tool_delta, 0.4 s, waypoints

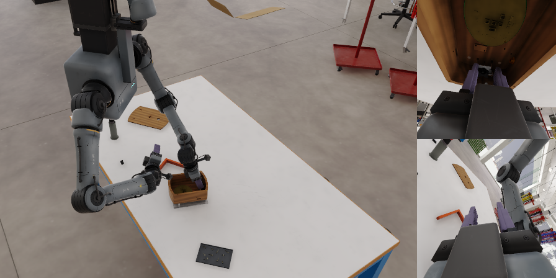R -220 1264 1413, -2 10 99, 38 -92 10, 46. L -7 1445 1385, 31 95 8, -22 -1 97, 37. Base. Camera 2277, 2 64 77, 100 -3 0

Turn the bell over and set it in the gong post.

R500500500500500500500 L501500502500500500463 B500500500
